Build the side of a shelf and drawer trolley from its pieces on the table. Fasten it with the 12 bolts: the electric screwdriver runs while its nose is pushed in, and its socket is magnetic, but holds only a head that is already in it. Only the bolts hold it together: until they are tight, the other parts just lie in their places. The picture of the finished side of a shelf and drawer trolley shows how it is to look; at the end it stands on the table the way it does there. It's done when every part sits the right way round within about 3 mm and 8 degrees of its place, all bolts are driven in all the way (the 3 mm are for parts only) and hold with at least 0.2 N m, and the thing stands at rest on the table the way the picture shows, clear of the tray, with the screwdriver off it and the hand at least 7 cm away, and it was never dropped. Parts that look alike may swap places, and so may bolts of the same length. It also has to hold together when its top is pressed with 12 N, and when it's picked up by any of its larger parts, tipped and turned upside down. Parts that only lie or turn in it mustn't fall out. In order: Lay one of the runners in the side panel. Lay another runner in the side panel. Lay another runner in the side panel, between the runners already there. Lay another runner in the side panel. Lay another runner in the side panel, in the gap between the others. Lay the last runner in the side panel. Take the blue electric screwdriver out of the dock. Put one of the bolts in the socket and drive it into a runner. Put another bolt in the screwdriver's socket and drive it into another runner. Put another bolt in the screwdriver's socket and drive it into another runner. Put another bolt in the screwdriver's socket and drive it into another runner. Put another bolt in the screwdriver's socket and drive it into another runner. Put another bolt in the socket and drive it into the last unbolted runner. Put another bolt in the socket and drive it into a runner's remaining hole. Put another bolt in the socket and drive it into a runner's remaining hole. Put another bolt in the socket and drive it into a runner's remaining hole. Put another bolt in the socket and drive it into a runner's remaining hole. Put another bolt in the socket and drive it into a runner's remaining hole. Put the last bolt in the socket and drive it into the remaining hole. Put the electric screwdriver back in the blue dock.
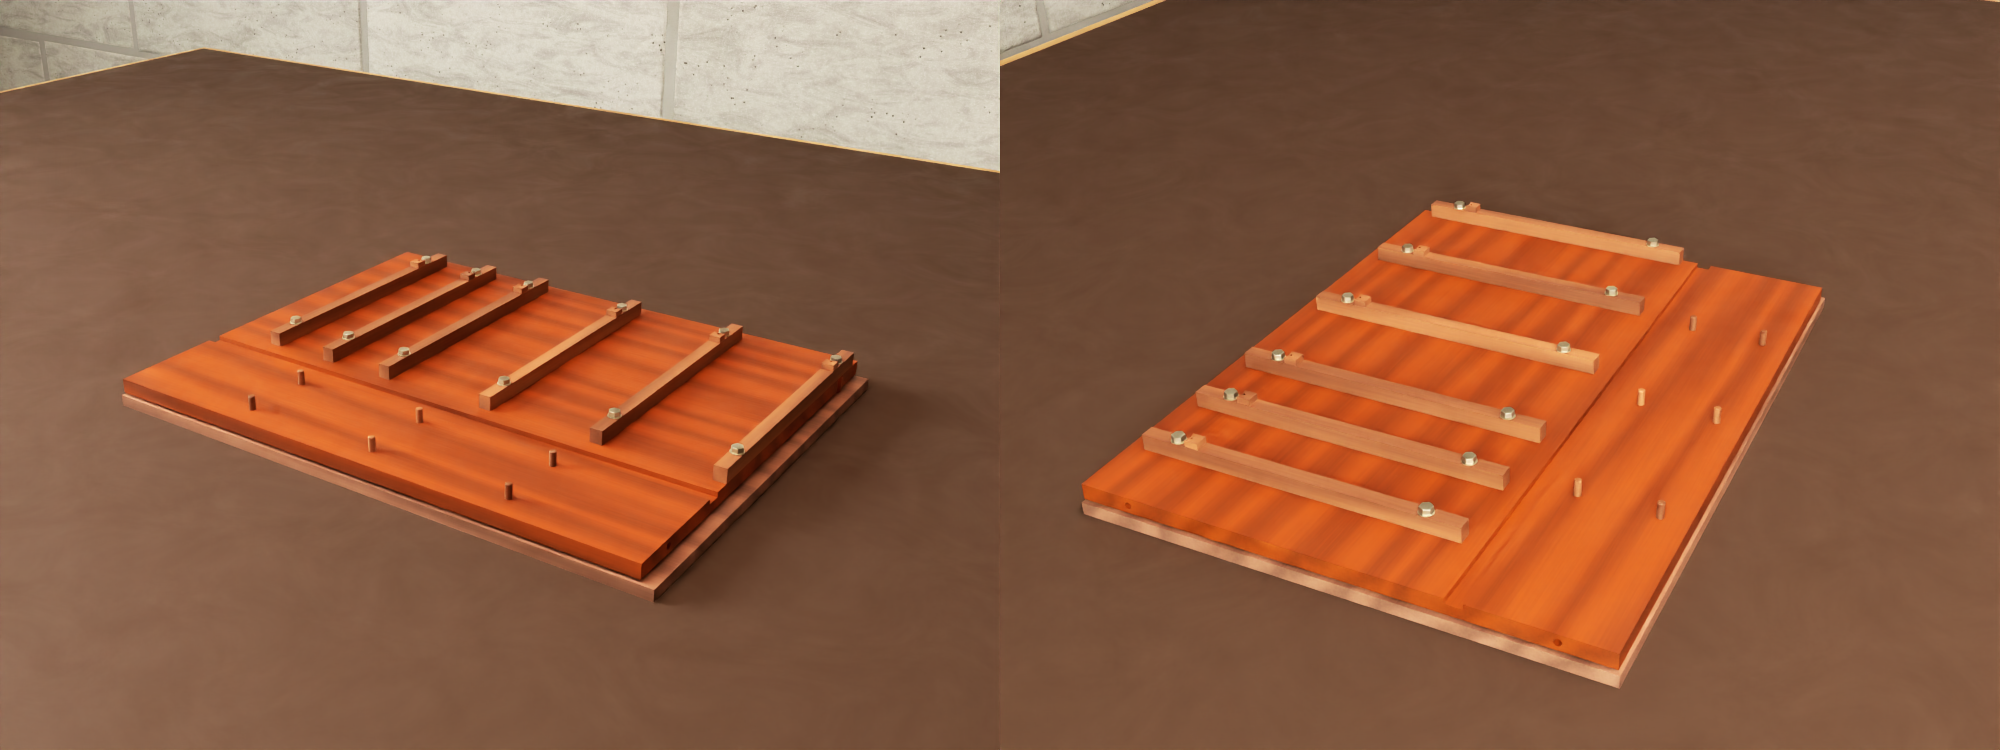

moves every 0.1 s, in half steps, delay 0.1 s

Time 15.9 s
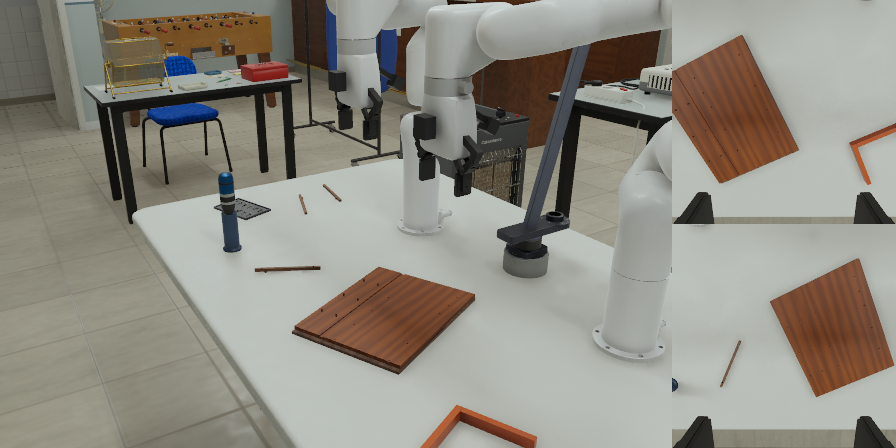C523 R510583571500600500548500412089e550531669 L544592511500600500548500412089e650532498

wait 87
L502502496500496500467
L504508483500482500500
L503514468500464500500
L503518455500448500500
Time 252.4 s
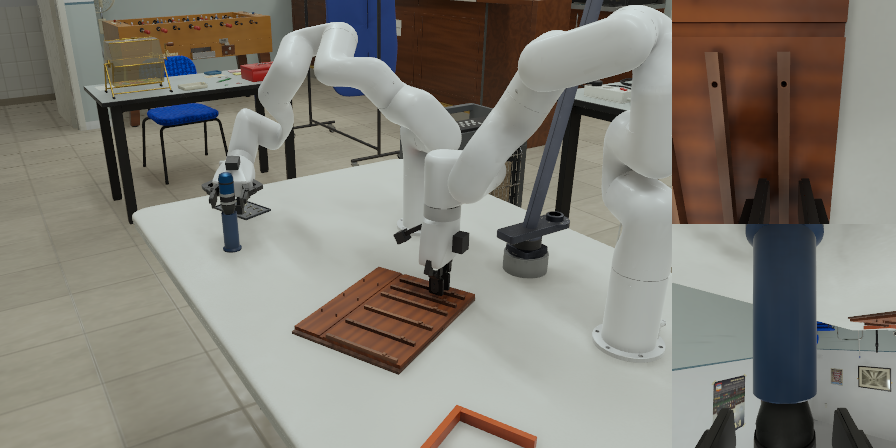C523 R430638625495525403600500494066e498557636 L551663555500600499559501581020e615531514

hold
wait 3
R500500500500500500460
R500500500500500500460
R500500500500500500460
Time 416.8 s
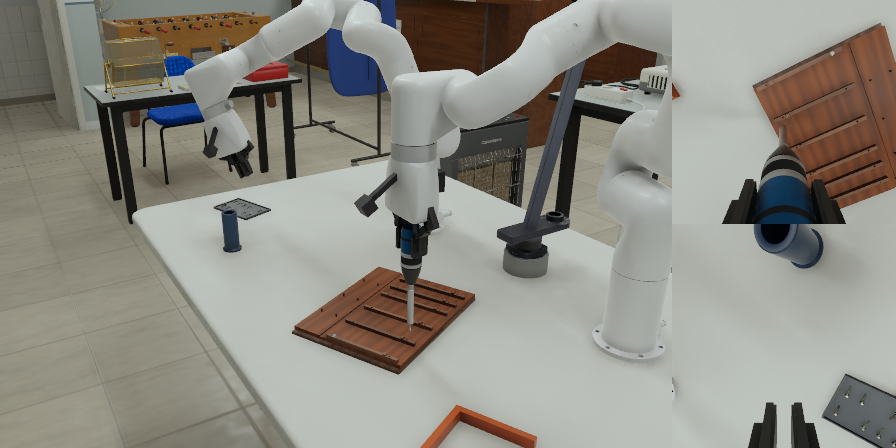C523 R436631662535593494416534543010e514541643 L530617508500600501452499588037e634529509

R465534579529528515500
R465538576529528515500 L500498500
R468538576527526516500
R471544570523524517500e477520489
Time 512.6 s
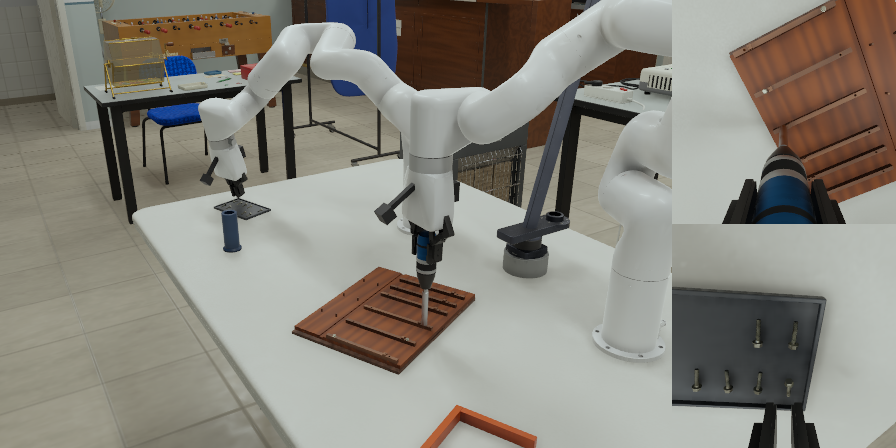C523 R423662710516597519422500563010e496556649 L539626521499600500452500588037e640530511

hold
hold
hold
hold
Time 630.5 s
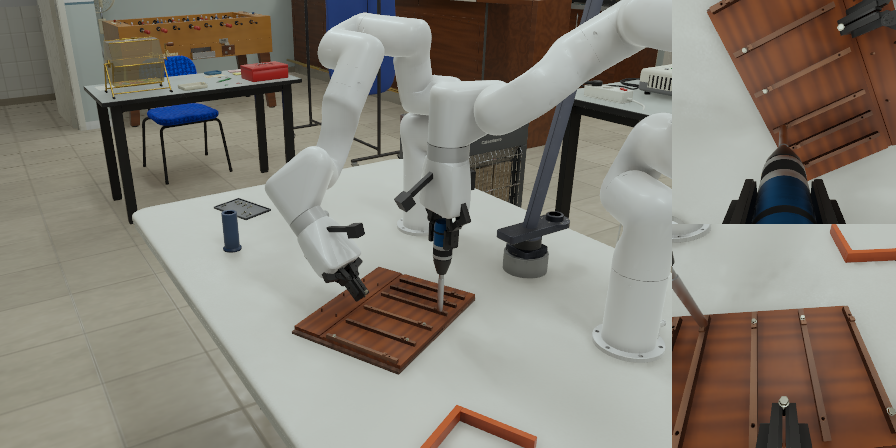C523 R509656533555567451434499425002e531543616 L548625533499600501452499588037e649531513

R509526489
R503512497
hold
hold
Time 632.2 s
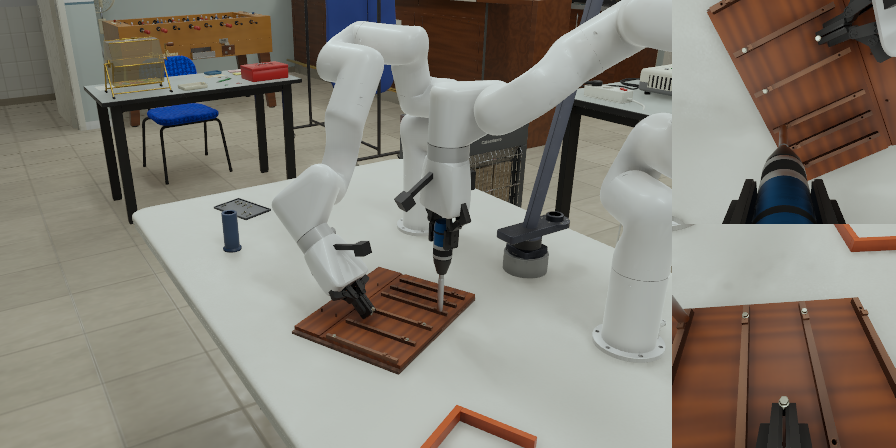C523 R511662531555567451434499425002e530545613 L548625533499600501452499588037e649531513

hold
hold
hold
Re484504503
R498510501
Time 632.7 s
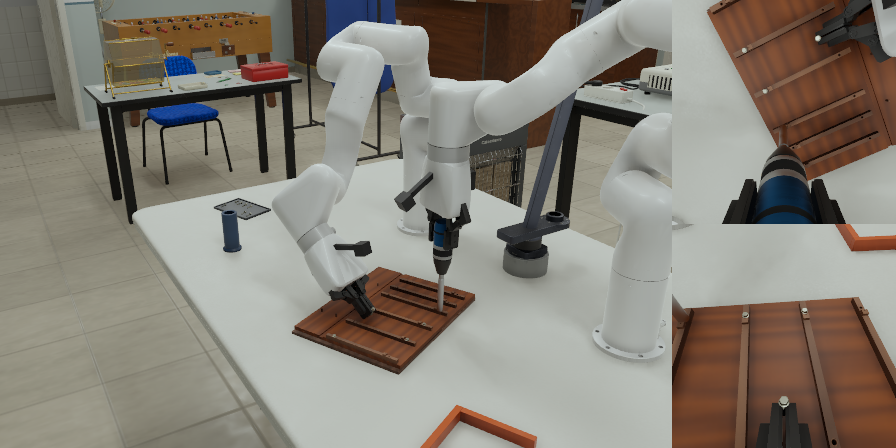C523 R511662531555567451434500425002e530545613 L548625533499600501452499588037e649531513

L500502500
R498508501 L498498501
L497492500
L497484500
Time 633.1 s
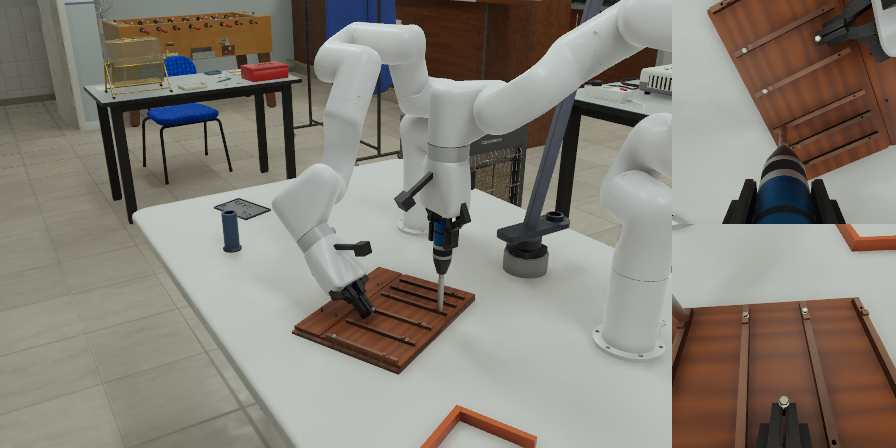C523 R511662531555567451434499425002e528545614 L548625533499600500452499588037e649531513

L497468500
L498448501
L500452500
L500474500
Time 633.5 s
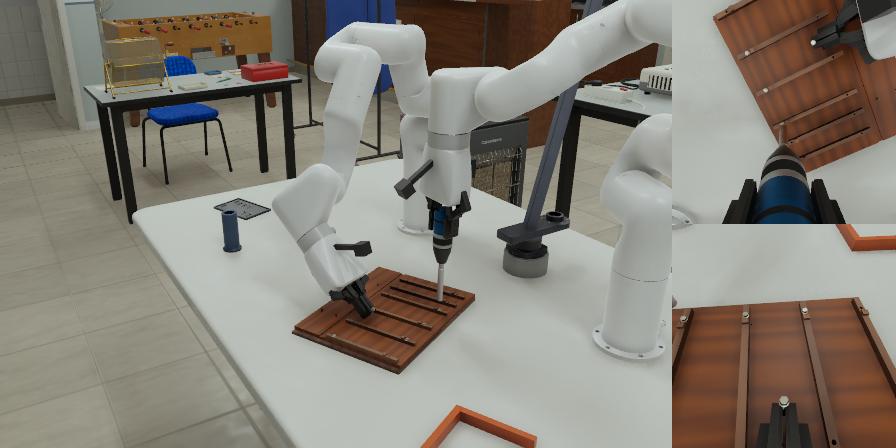C523 R511662531555567451434499425002e528545614 L548618533498600501452499588037e651532513

hold
hold
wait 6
R500494503 L491486502
R500470503 L481468506
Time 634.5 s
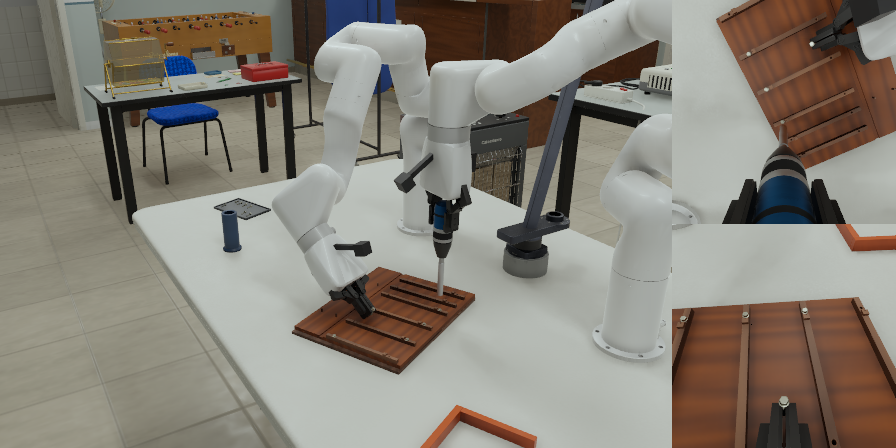C523 R511662531555567451434499425002e528545614 L548616533499600501452499588037e652532513

R489442509497500497500 L470442511
R474426522495498494500 L464424513
R452438542489500488500 L457414514
R439452551485500483500 L452414515
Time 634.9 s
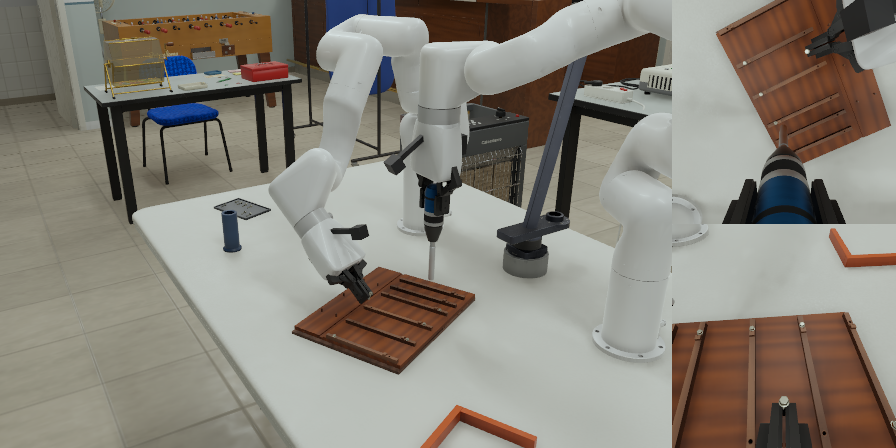C523 R509652533556566450434499425002e530541620 L543606535499600501452499588037e648531513

R427464559484500479500 L439424519
R421466562483498478500 L424432522
R427470559484498479500 L413454526500500497500
R429472555486498481500 L407472531
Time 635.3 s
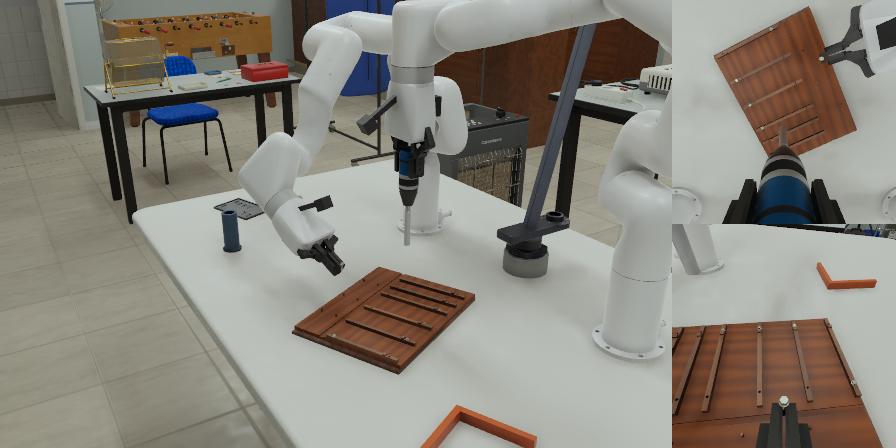C523 R495643544563552443434499425002e523541625 L530590539499600501452499588037e634529512

R442476543487498485500 L405486531
R461486534489500488500 L402490531
R480492520493500492500 L405492531
R491496508 L412496533
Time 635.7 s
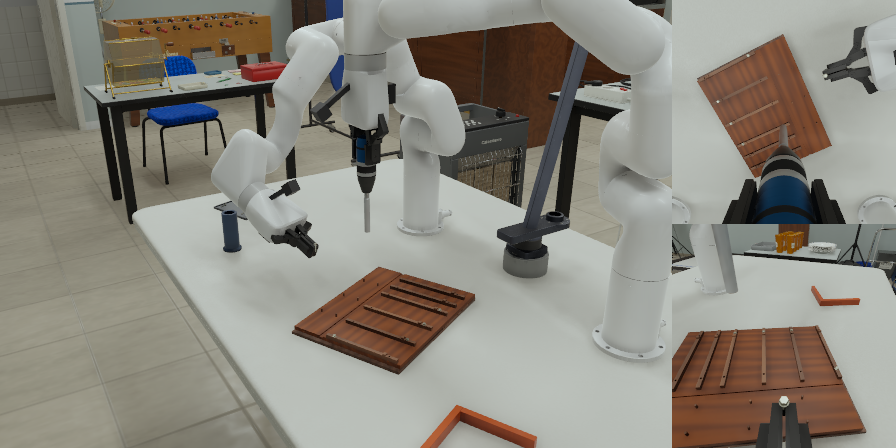C523 R483638554569540439434499425002e515545627 L510586546500600501452500588037e611532512

L420504530
L430514527
L448522519500500500500
L464520513
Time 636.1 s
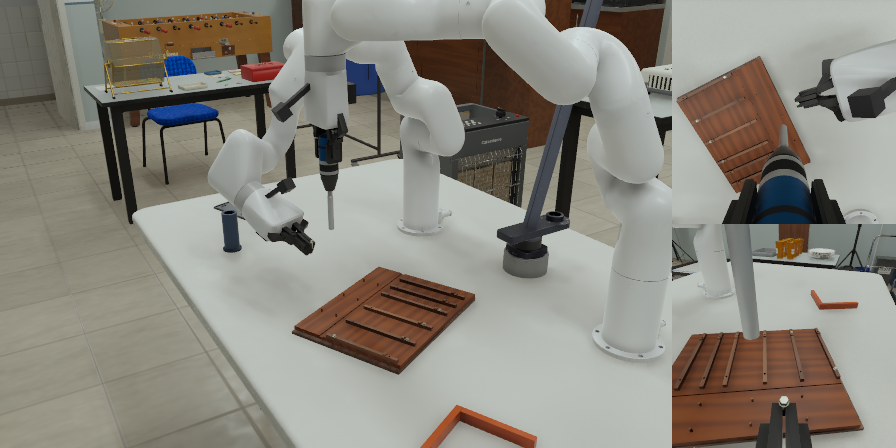C523 R482637555569538439434499425002e514546627 L493588552500600501452500588037e591542514

L481512509
L491504505
hold
hold
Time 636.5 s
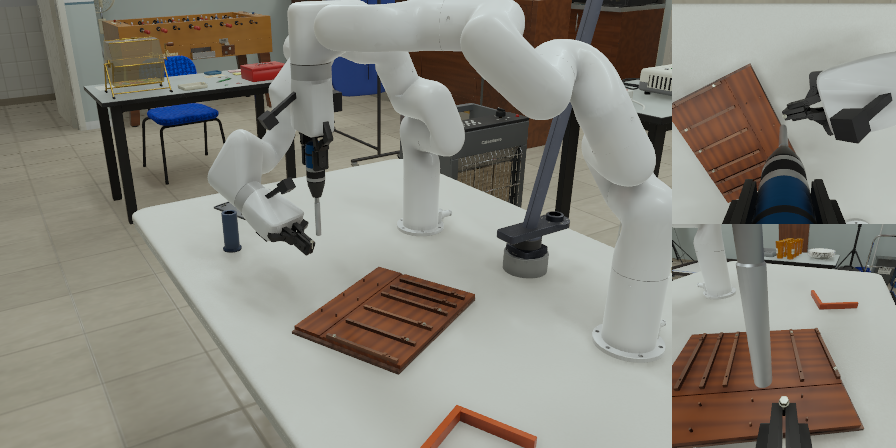C523 R482637555569538439434499425002e514546627 L488591554500600501452500588037e586546516

L502498499
hold
hold
hold
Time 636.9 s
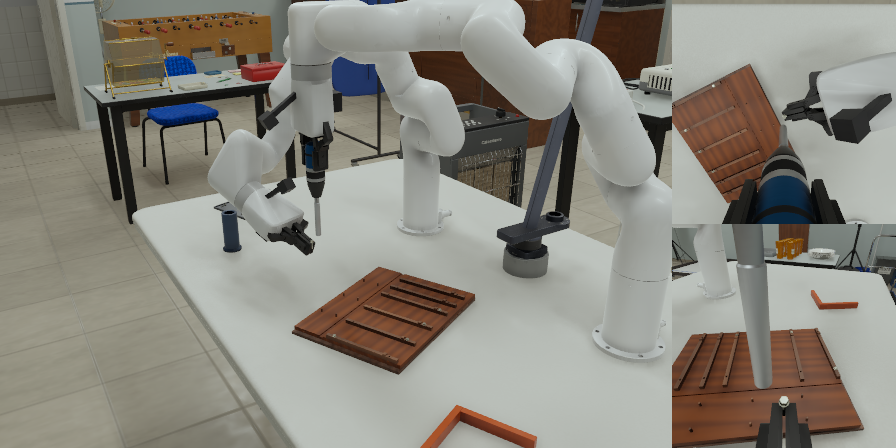C523 R482637555569538439434499425002e514546627 L488592554500600501452500588037e586546516

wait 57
L493500498
L483504493
L481508493499500498500
L486504496
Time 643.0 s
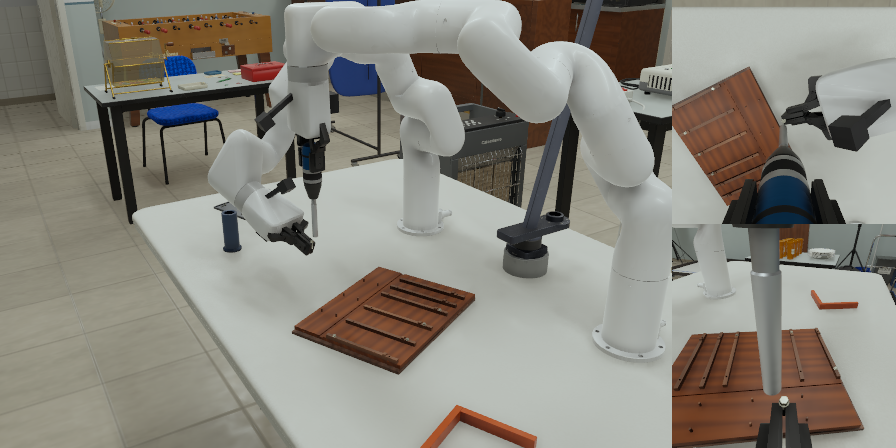C523 R482637555569538439434499425002e514546627 L486592553501600500452500588037e584547516

L493500501
hold
L499500498
hold
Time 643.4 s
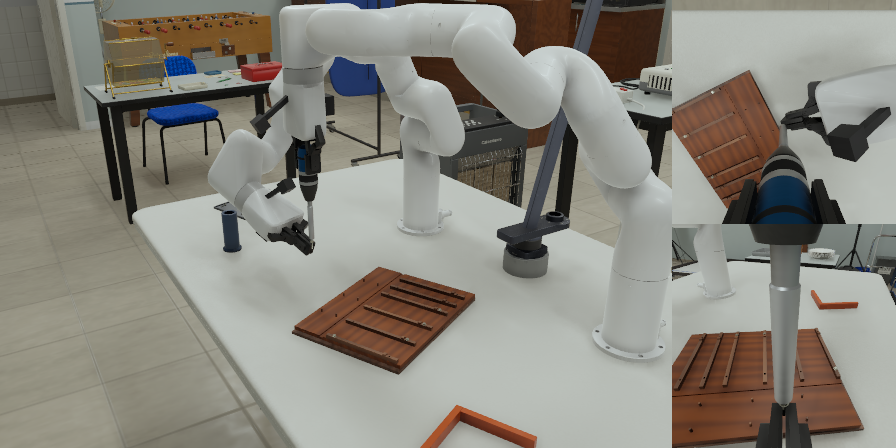C523 R482637555569538439434499425002e514546627 L484593553501600500452500588037e582549517

hold
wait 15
L500500500
L500504500
L500504500
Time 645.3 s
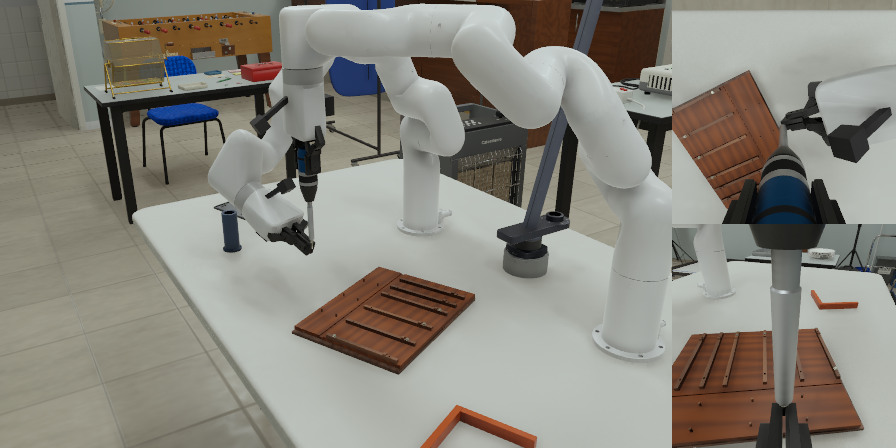C523 R482637555569538439434499425002e514546627 L484593553501600500453500588037e582549517

L500502500
L500498500500512500500
L500498500500528500500
L500498500500536500500
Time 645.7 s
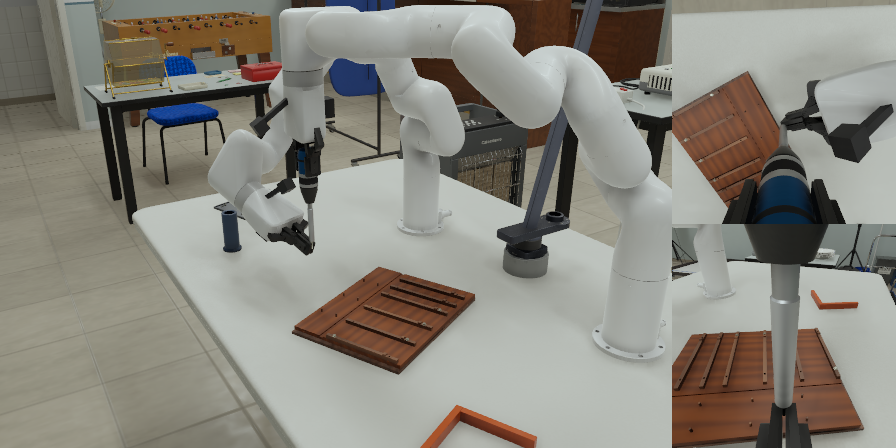C523 R482637555569538439434499425002e514546627 L484594553501600500458500591037e582549517

L500498500500538500500
L500500500500538500500
L501498502500538500500
L500498500500538500500
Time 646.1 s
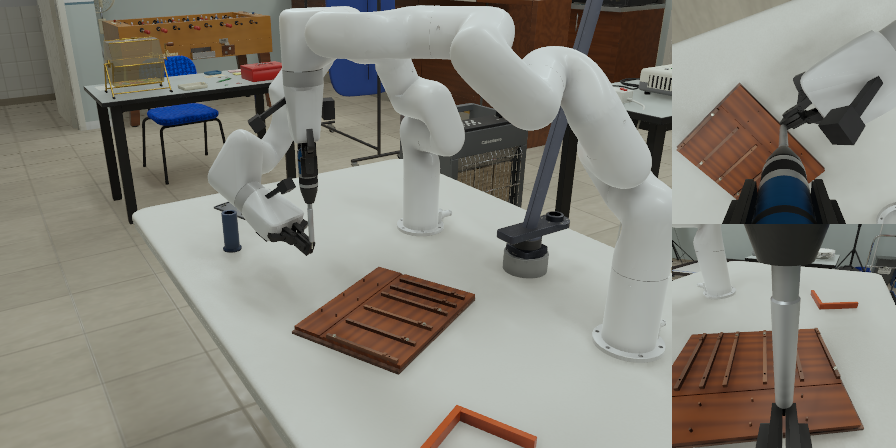C523 R482637555569538439434499425002e514546627 L484594553501600500485500599037e582549516

L500498500500538500500
L500498500500538500500
L500498500500538500500
L500498500500538500500
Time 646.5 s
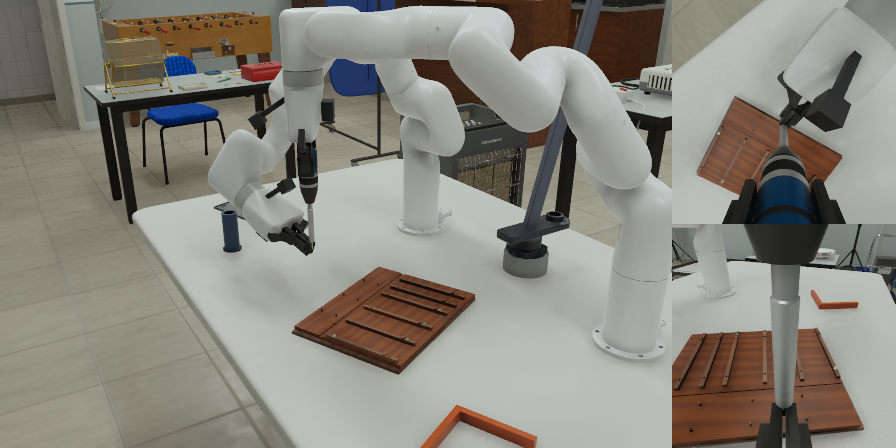C523 R482637555569538439434499425002e514546627 L484594553501600500514500599037e581550516

L500498500500538500500
L500498500500538500500
L500498500500538500500
L500498500501538502500
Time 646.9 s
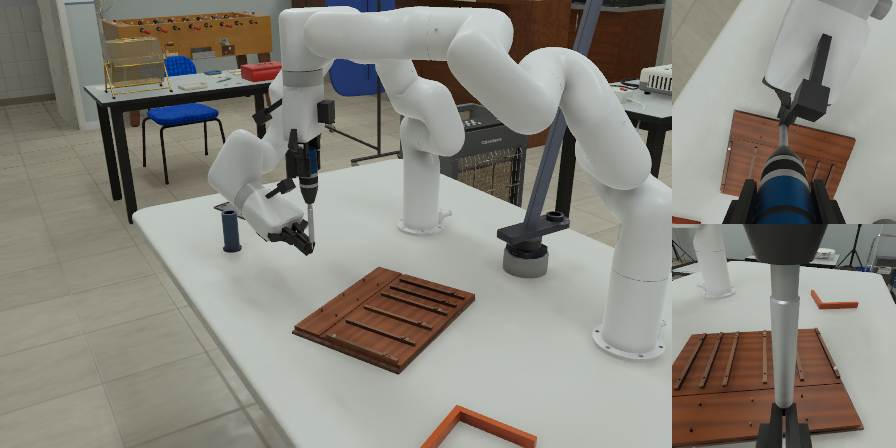C523 R482637555569538439434499425002e514546627 L484594553501600500541500591037e581550515

L500498500501538502500
L500498500500526500500
hold
hold
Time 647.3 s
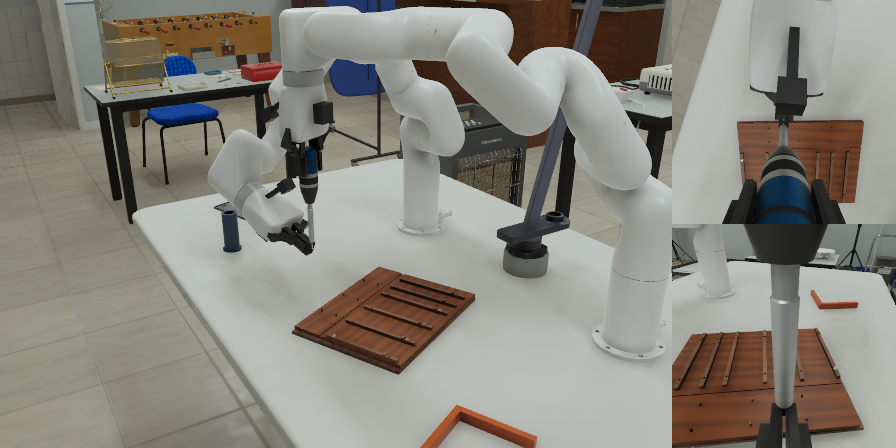C523 R482637555569538439434499425002e514546627 L484594553501600500560500580037e581550514

hold
Le506494510
hold
hold
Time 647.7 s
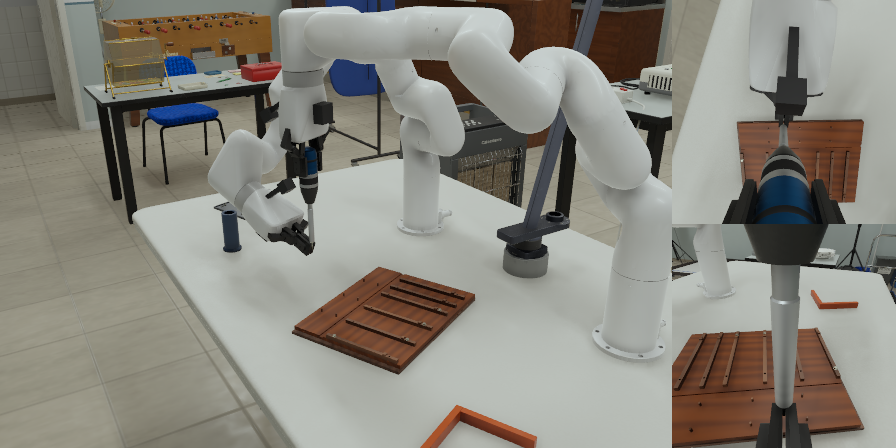C523 R482637555569538439434499425002e514546627 L484594553501600500560499580037e581550515

hold
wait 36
L498496501
hold
hold
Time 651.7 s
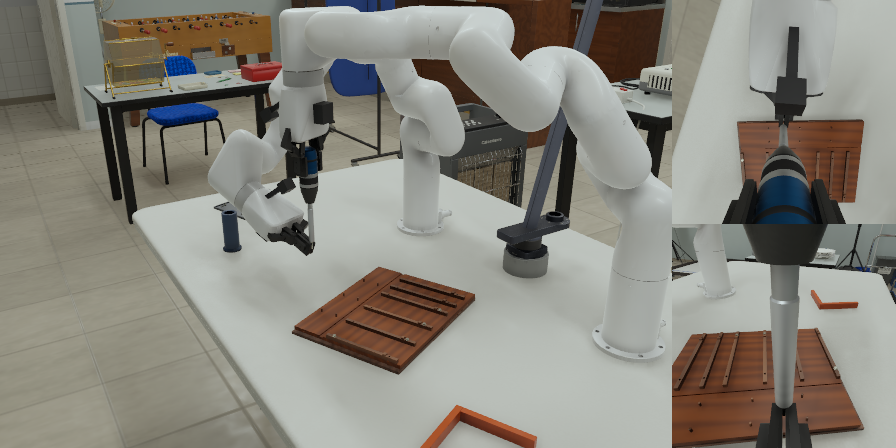C523 R482637555569538439434499425002e514546627 L484594553501600500560500580037e581550516

hold
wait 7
L500496500
hold
L500496500
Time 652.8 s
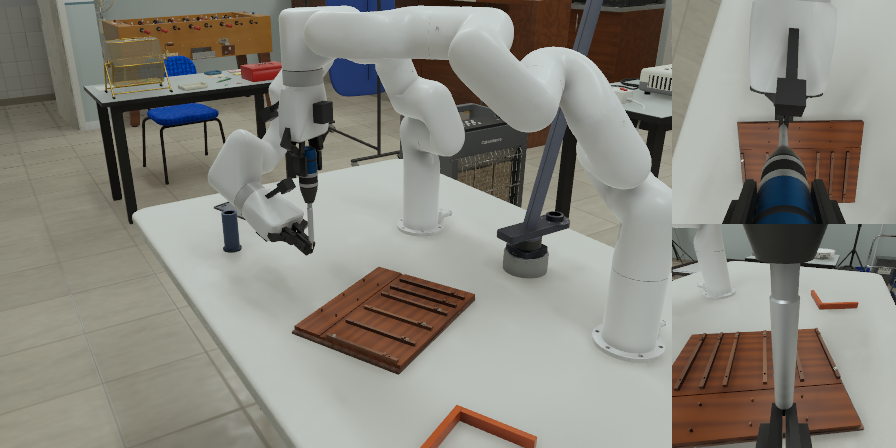C523 R482637555569538439434499425002e514546627 L484594553501600500560500580037e581550516

hold
hold
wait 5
L500498500500506500500
L500502500500520500500
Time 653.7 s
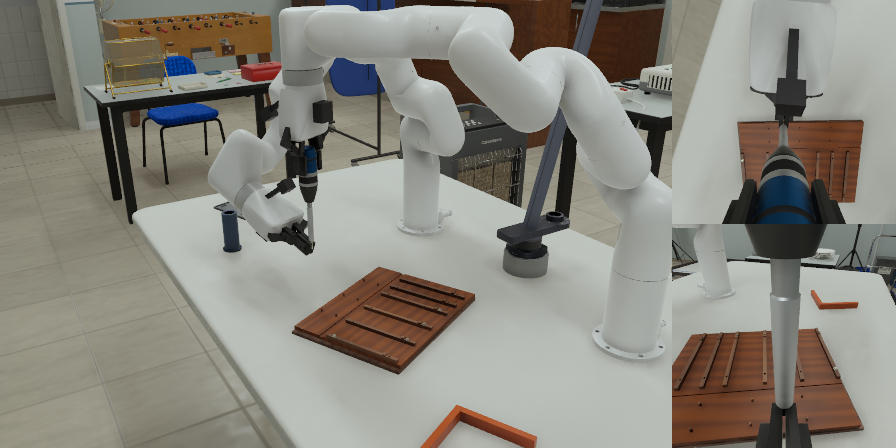C523 R482637555569538439434499425002e514546627 L484594553501600500561500580037e581550516

L500504500500532500500
L502502499500538500500
L502500499500538500500
L500500500500538500500
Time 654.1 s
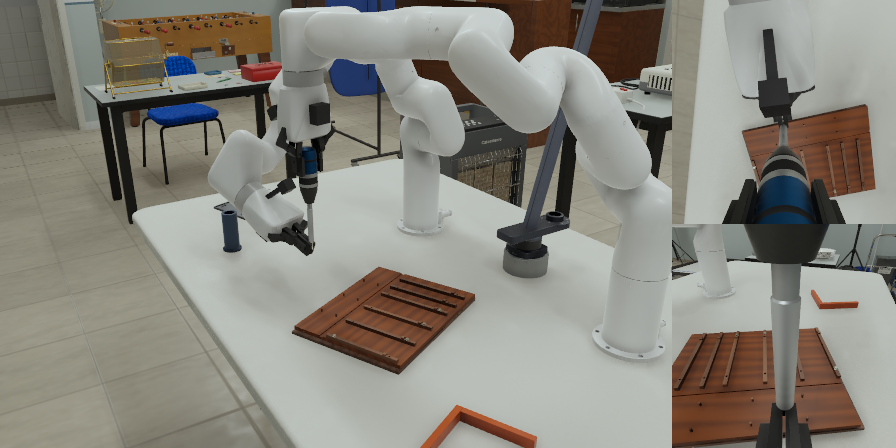C523 R482637555569538439434499425002e514546627 L484594553500600500580500560037e581550515

L500500500500538500500
L500500500500538500500
L500500500500538500500
L500500500500540500500
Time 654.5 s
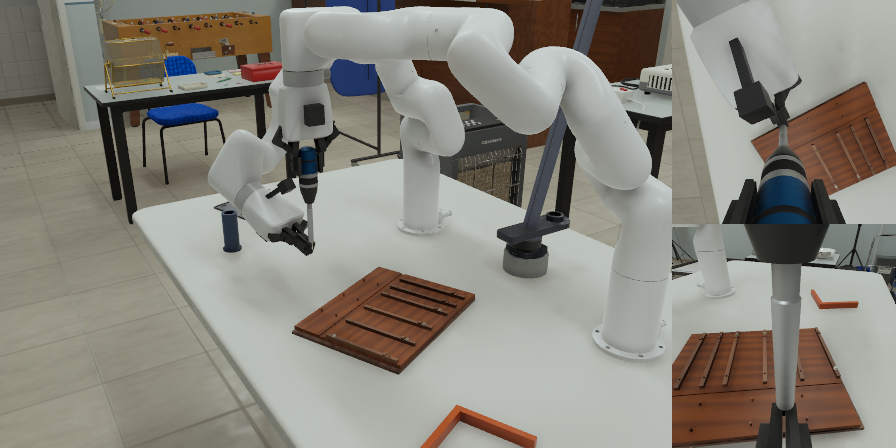C523 R482637555569539439434499425002e514546627 L484594553500600500592500539037e581550514

L500500500500538500500
L502500499500538500500
L502500499500538500500
L500500500500538500500
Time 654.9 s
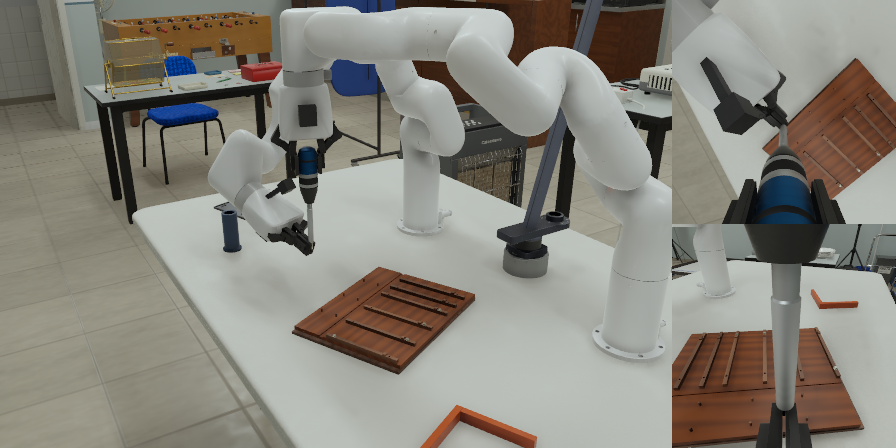C523 R482637555569539439434499425002e514546627 L484594553500600500600500507037e581550513

R498498501 L500500500500538500500
L500500500500538500500
L500500500500534500500
L500502500500518500500
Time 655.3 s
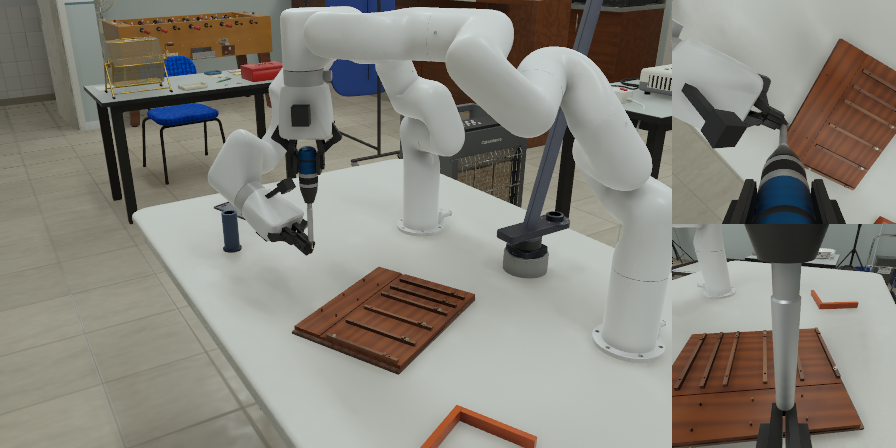C523 R482637555569539439434499425002e514546627 L484594553500600500598500483037e581550513

hold
hold
L500500500
Le504498510
L500500500
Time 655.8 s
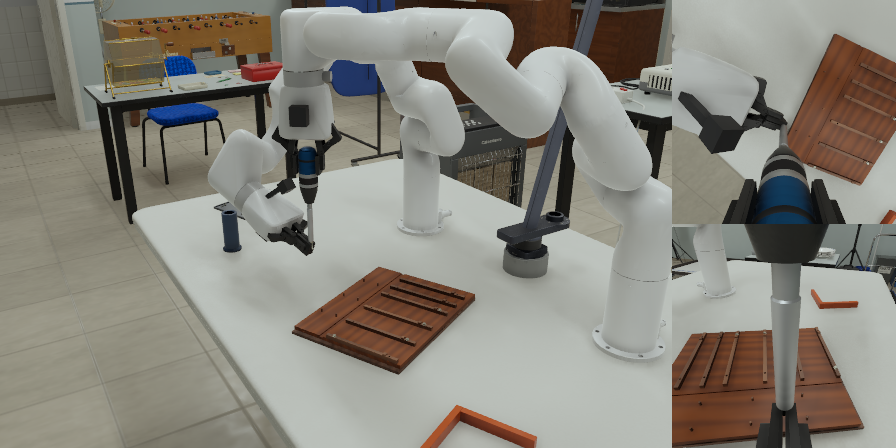C523 R482637555569539439434499425002e514546627 L484594553500600500598500478037e581550513

hold
hold
R500498500499500498500
hold
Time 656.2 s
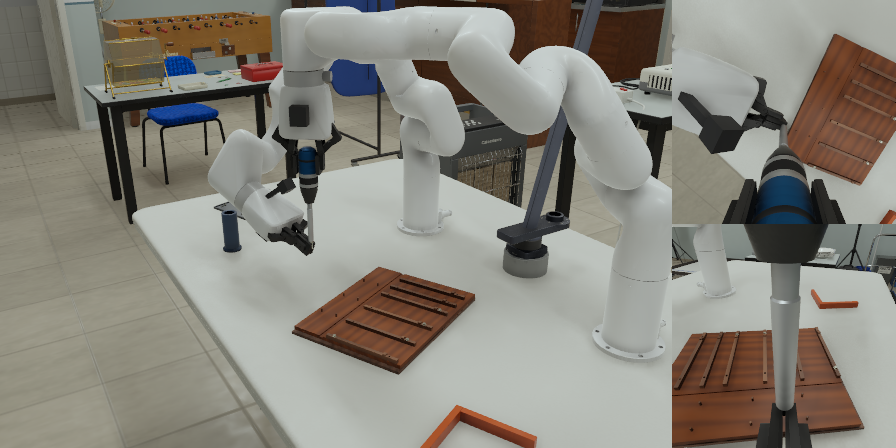C523 R482637555569539439434499425002e514546627 L484594553500600500598500478037e581549514

hold
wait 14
L500496500
hold
L498496501
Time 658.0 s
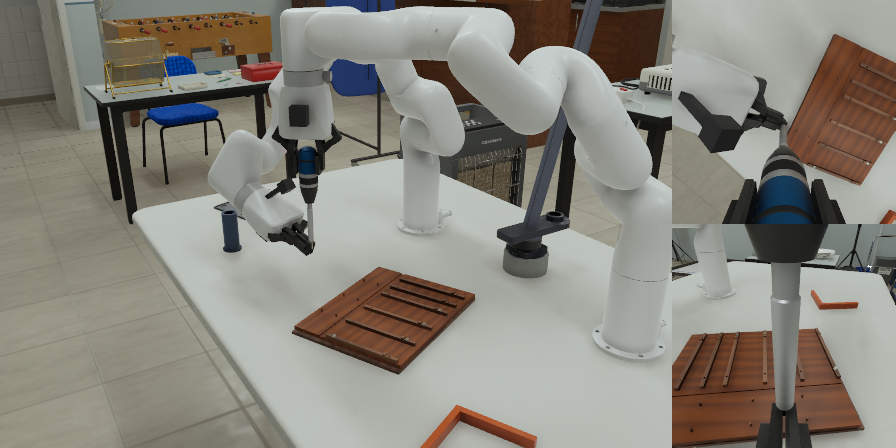C523 R482637555569538439434499425002e513546627 L484594553500600500598500478037e581549514

hold
L500496500
hold
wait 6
L500496500
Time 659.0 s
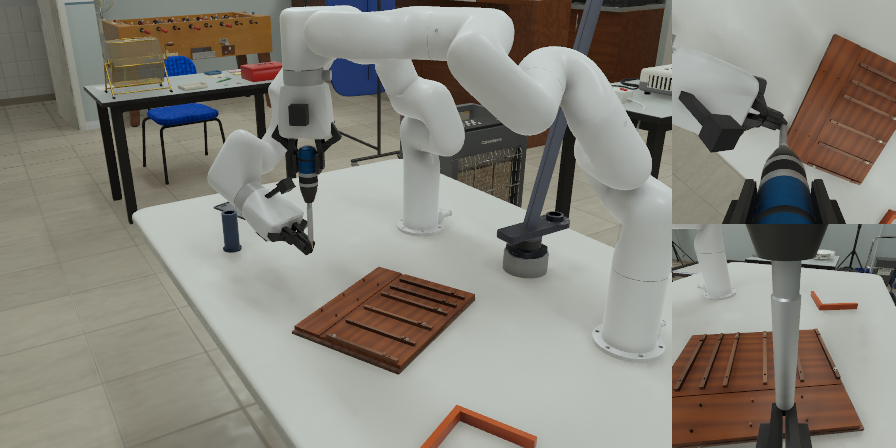C523 R482637555569538439434499425002e513546627 L484594553500600500598500478037e581550514

hold
hold
hold
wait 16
L499498498500500497500
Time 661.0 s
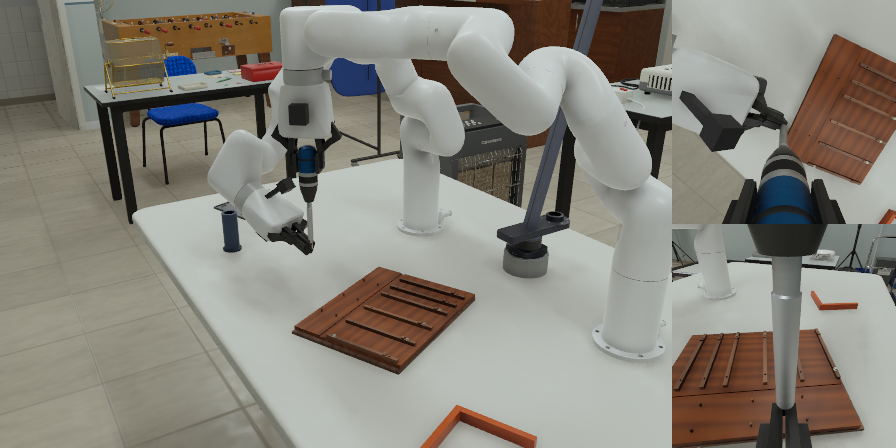C523 R482637555569538439434499425002e513546627 L484593553500600500598500478037e581550514

L500498497
hold
hold
L500496500
hold
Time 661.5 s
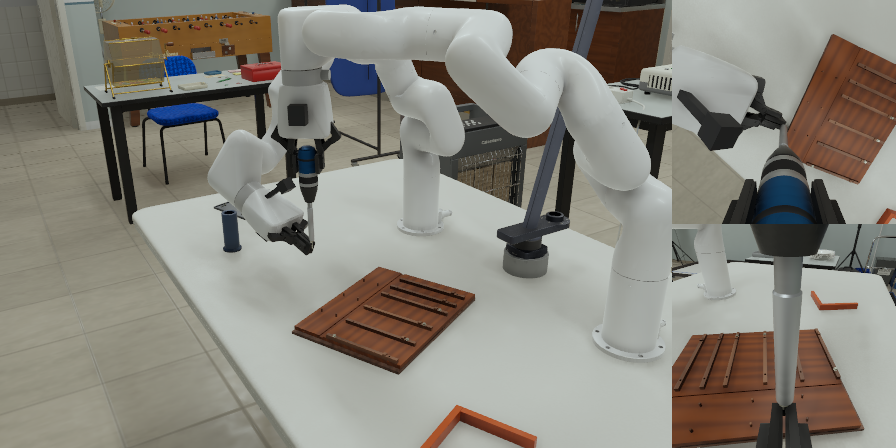C523 R482637555569538439434499425002e513546627 L484594553501600500598499478037e580551514

hold
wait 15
L501498502
L503498503498500501500
hold
